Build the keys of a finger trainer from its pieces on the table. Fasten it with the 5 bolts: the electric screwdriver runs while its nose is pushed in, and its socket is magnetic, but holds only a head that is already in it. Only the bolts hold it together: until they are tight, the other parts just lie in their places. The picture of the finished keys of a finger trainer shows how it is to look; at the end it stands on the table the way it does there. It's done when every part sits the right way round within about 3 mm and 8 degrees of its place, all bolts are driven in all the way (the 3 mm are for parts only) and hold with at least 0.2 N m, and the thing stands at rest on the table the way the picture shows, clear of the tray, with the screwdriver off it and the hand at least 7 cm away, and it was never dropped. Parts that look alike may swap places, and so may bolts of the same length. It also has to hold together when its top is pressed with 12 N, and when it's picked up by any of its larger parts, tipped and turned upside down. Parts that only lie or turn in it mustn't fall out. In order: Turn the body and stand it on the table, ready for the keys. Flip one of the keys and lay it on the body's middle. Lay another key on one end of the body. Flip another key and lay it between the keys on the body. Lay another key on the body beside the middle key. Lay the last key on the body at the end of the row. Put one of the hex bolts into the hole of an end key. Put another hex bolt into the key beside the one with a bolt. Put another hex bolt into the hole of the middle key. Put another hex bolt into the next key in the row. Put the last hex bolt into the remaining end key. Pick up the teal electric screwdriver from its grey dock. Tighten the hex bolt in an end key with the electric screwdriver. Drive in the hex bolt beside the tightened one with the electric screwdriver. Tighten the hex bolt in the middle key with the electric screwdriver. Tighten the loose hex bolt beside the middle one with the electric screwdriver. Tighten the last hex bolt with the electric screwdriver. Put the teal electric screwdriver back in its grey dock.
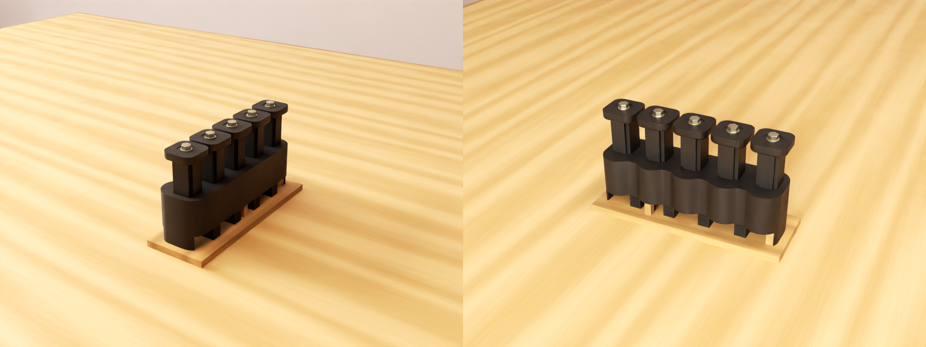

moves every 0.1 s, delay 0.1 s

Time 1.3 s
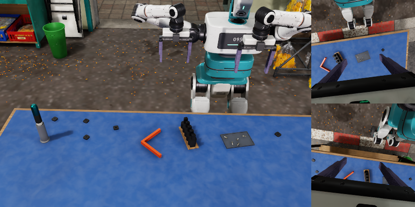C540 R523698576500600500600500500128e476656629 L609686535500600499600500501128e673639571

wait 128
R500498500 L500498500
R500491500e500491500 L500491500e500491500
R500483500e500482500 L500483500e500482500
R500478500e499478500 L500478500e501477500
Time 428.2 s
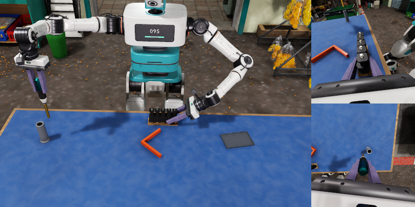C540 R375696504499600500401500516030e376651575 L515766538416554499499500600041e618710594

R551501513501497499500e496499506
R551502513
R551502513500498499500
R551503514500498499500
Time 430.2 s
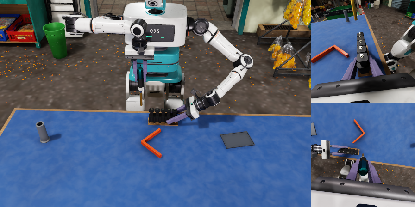C540 R484701536500600500400500499029e409640554 L515766538416554499499500600041e618710594

R516510504
R506509502
R501506501
hold
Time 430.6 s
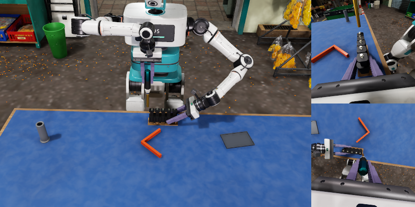C540 R490706538500600500400500499029e416640551 L515766538416554499499500600041e618710594

hold
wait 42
R502500500
R504500500
R507501499
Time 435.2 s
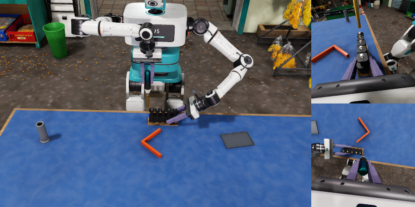C540 R490706538500600500400500499029e416641551 L515766538416554499499500600041e618710594

R510502499
R509502499
R507501500
R505501500
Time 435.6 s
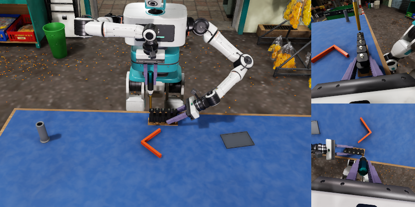C540 R494707538500600500400500499029e419641550 L515766538416554499499500600041e618710594

R502501500
hold
hold
hold
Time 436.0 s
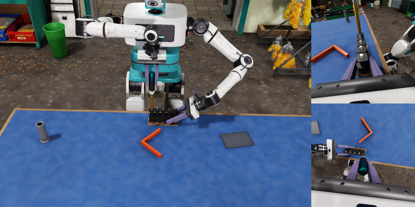C540 R495708538500600500400500499029e421641550 L515766538416554499499500600041e618710594

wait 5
R500501500
R500504500
R500505501
R499506501
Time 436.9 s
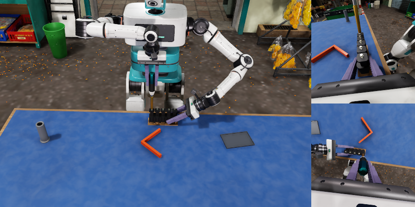C540 R495709538500600500400500499029e420642549 L515766538416554499499500600041e618710594

R499508500
hold
R500505500
R500506501
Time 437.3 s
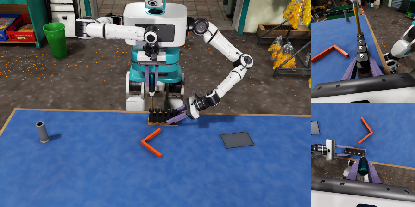C540 R495710538500600500400500499029e420642549 L515766538416554499499500600041e618710594

hold
R499505500
R499506500
hold
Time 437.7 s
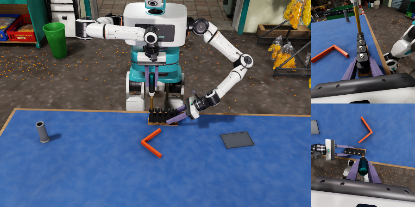C540 R495710538500600500400500499029e420643549 L515766538416554499499500600041e618710594

R499506500
hold
R499507500
hold
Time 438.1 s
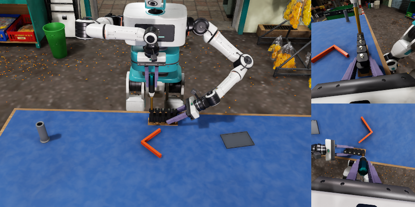C540 R495711538500600500400500499029e420643549 L515766538416554499499500600041e618710594

hold
hold
R499507500
hold
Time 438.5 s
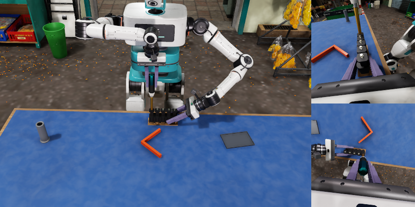C540 R495711538500600500400500499029e420643549 L515766538416554499499500600041e618710594

hold
hold
hold
R500507500
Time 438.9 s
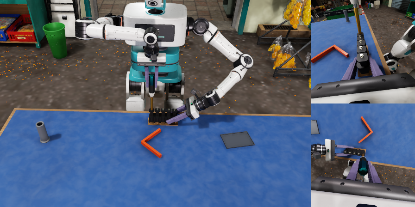C540 R495711538500600500400500499029e420643549 L515766538416554499499500600041e618710594

hold
hold
hold
R499507500
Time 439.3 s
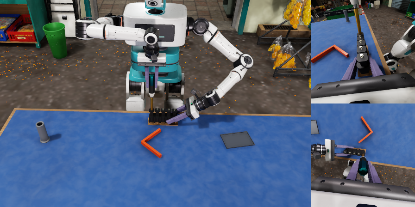C540 R495711538500600500400500499029e420643549 L515766538416554499499500600041e618710594

hold
hold
hold
R499507500
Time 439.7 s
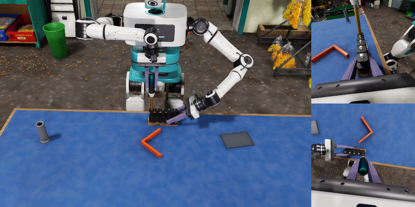C540 R495712538500600500400500499029e420643549 L515766538416554499499500600041e618710594

hold
R499507500
hold
R499508500
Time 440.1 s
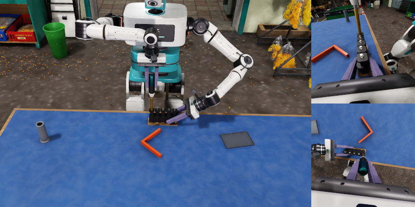C540 R495712538500600500400500499029e420643549 L515766538416554499499500600041e618710594

hold
hold
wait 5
Re498531491
hold
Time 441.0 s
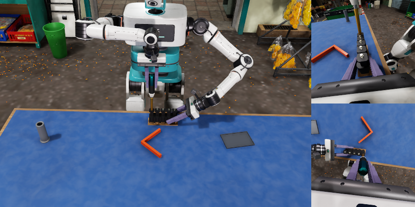C540 R495712538500600500400500499029e420643549 L515766538416554499499500600041e618710594

R499508500
hold
hold
hold
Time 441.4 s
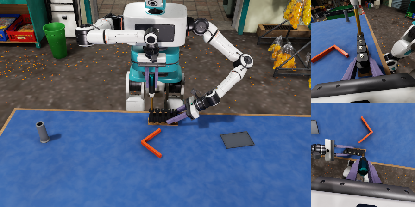C540 R495712538500600500400500499029e420650547 L515766538416554499499500600041e618710594

hold
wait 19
R499507500
R499504500
R499500500
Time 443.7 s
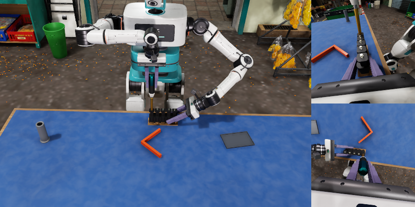C540 R495712538500600500400500499029e420650547 L515766538416554499499500600041e618710594

R500493500
R501490500
R504488500
R507490501500499500500
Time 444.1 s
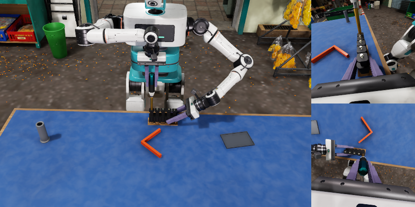C540 R495709538500600500400500499029e420649547 L515766538416554499499500600041e618710594

R507494501
R505497500
hold
hold
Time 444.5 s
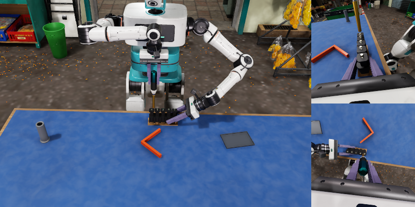C540 R497707538500600500400500498029e423647547 L515766538416554499499500600041e618710594

hold
hold
hold
hold
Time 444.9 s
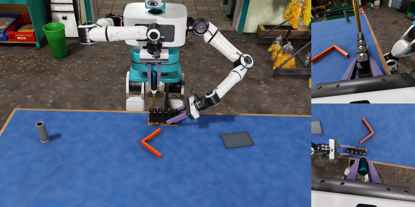C540 R497707538500600500400500498029e423647547 L515766538416554499499500600041e618710594

hold
hold
hold
hold
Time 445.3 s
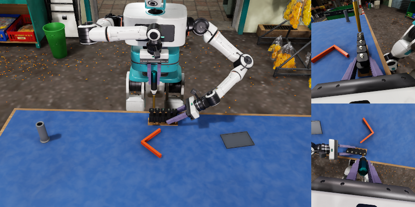C540 R497707538500600500400500498029e423647547 L515766538416554499499500600041e618710594

hold
hold
hold
hold
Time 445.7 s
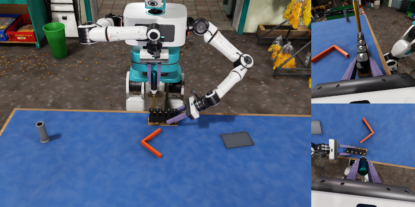C540 R497707538500600500400500498029e423647547 L515766538416554499499500600041e618710594

hold
hold
hold
hold
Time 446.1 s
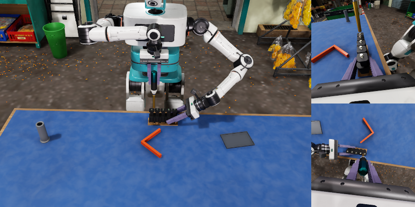C540 R497707538500600500400500498029e423647547 L515766538416554499499500600041e618710594

hold
hold
hold
hold
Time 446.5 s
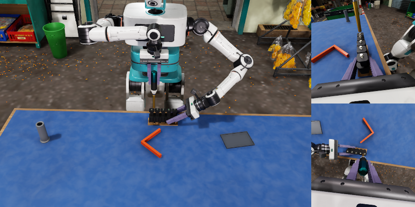C540 R497707538500600500400500498029e423647547 L515766538416554499499500600041e618710594

hold
hold
hold
hold
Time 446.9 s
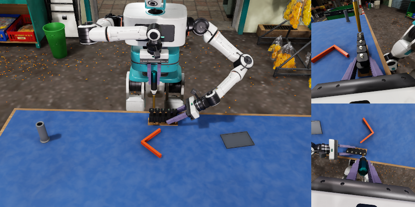C540 R497707538500600500400500498029e423647547 L515766538416554499499500600041e618710594

hold
hold
hold
hold
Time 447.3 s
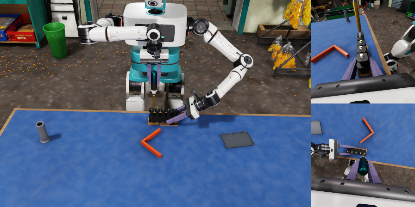C540 R497707538500600500400500498029e423647547 L515766538416554499499500600041e618710594

hold
hold
hold
hold
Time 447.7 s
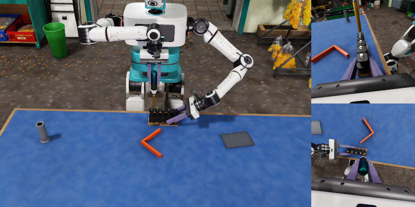C540 R497707538500600500400500498029e423647547 L515766538416554499499500600041e618710594

hold
hold
hold
hold
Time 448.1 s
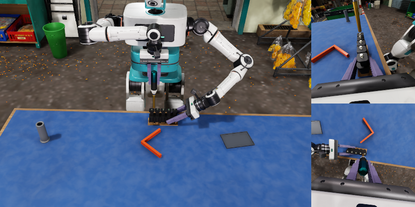C540 R497707538500600500400500498029e423647547 L515766538416554499498500600041e618710594

hold
hold
hold
hold
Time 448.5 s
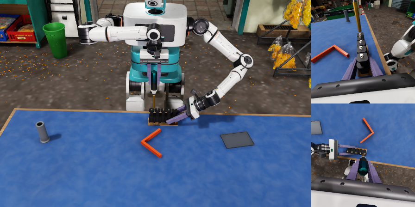C540 R497707538500600500400500498029e423647547 L515766538416554499498500600041e618710594

hold
hold
hold
R502499500
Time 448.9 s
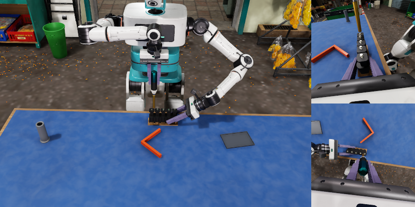C540 R497707538500600500400500498029e423647547 L515766538416554499498500600041e618710594

R504500500
R506500500
R509500500
R509500500
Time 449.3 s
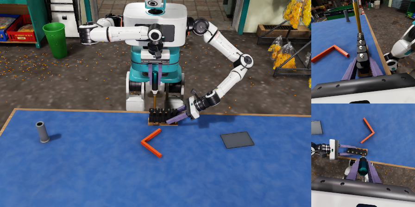C540 R499707538500600500400500498029e425647547 L515766538416554499498500600041e618710594

R507501500
R504501499500500499500
R502501499
R500501500
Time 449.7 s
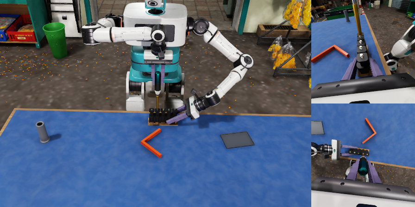C540 R502708538500600500400500498029e428648546 L515766538416554499499500600041e618710594

hold
hold
hold
hold
